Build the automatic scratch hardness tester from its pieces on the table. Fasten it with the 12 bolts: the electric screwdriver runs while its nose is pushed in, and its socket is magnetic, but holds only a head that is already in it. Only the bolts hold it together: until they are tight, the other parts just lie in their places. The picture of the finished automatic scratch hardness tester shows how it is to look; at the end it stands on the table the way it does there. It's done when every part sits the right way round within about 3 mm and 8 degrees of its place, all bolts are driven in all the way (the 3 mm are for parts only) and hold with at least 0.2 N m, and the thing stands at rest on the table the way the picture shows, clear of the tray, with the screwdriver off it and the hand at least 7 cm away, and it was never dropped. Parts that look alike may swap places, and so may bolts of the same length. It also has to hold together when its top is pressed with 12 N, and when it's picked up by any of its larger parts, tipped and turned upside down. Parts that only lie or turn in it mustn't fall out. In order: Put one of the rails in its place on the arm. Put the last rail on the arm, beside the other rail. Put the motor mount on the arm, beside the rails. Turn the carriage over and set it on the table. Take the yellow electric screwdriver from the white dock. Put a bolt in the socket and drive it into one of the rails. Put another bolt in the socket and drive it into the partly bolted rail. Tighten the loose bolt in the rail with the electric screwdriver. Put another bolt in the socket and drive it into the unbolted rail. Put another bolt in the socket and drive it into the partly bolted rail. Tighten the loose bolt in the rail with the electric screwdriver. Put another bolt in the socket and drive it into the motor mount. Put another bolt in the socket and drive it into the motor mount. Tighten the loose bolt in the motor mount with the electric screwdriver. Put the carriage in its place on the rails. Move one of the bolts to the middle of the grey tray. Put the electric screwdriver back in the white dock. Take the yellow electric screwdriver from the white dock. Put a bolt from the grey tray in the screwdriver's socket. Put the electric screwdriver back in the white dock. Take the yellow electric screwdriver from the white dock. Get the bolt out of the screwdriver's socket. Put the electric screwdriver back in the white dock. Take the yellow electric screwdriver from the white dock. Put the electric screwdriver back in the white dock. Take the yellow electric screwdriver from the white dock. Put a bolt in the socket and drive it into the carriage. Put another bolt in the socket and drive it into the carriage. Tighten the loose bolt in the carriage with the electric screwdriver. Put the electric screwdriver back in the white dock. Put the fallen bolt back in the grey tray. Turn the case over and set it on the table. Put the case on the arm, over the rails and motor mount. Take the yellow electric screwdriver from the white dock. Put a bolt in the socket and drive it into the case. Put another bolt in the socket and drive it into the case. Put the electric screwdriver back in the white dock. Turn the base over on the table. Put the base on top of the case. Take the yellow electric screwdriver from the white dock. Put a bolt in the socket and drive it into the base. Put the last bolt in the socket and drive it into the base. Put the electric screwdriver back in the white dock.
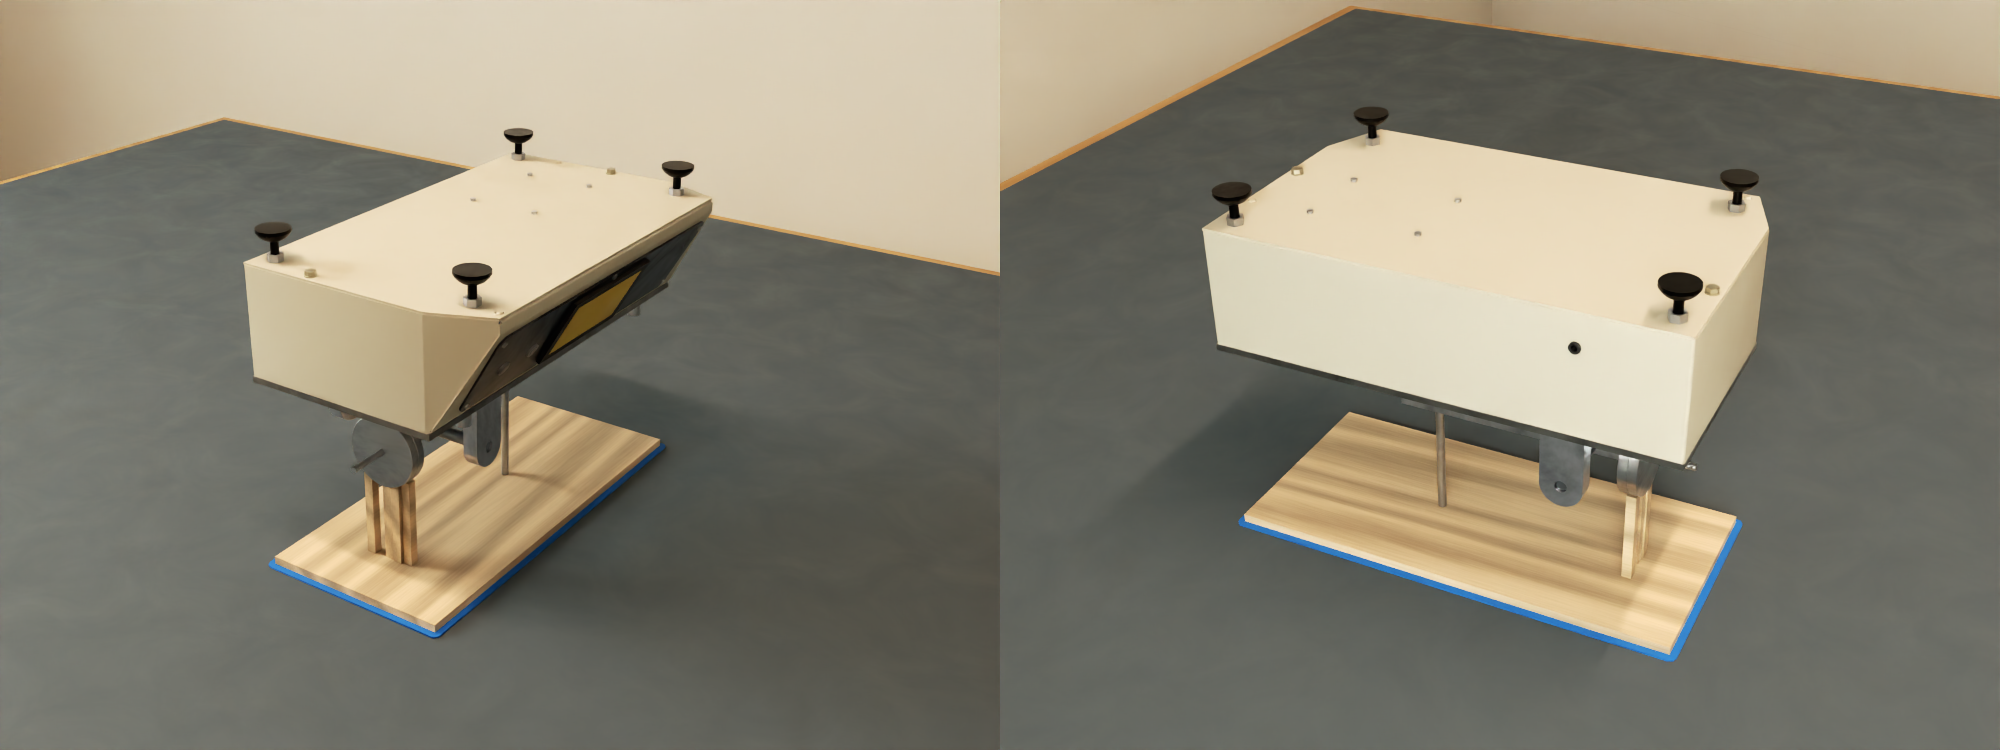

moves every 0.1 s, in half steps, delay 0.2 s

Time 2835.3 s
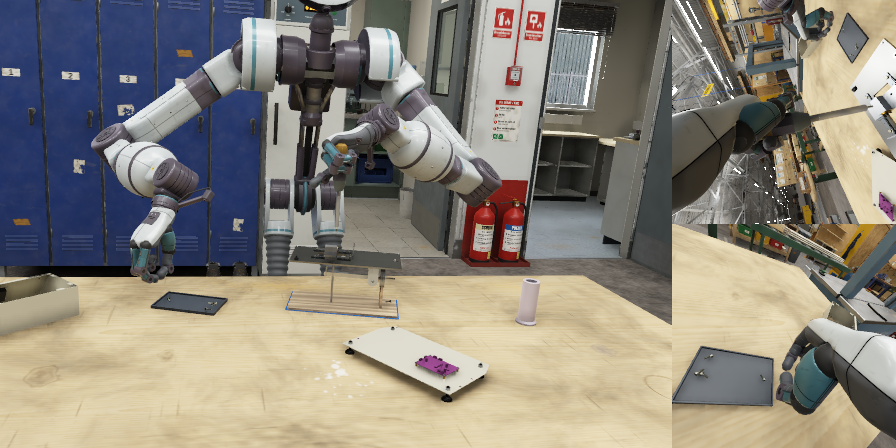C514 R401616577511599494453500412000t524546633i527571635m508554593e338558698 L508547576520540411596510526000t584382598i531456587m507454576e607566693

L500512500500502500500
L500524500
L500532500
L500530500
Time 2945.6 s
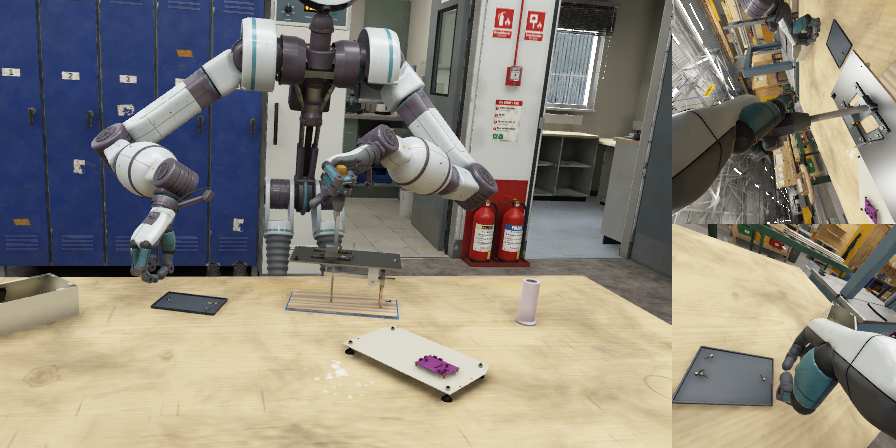C514 R401616577511599494453500412000t524546633i527571635m508554593e338558698 L508560579519540410596511525000t584382598i531457587m507454576e607571702

hold
hold
hold
hold
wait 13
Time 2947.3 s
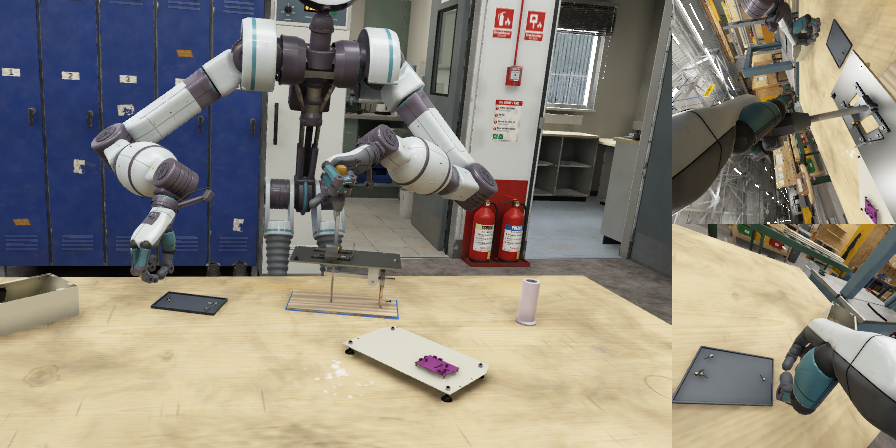C514 R401616577511599494453500412000t524546633i527571635m508554593e338558698 L508560579519540410596511525000t584382598i531457587m507454576e607571702

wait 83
L500498500
L500494500
L500490500
L500480500
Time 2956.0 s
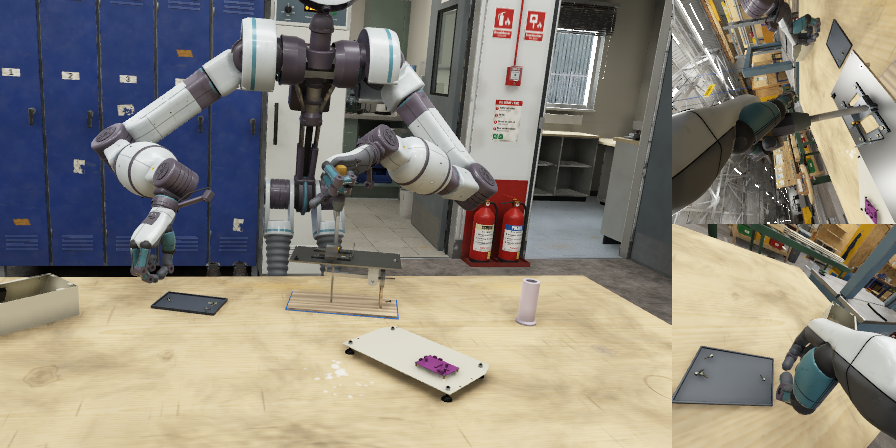C514 R401616577511599494453500412000t524546633i527571635m508554593e338558698 L508560579519540410596511525000t584382598i531457587m507454576e607571702

L500478500
L500480500
L502486502
hold
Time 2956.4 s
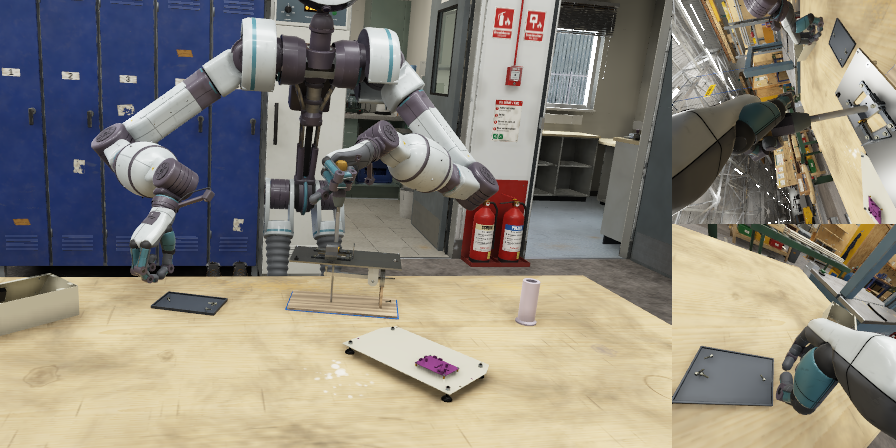C514 R401616577511599494453500412000t524546633i527571635m508554593e338558698 L508557578519540410596511525000t584382598i531457587m507454576e607570700

L500496500502500500500
hold
hold
hold
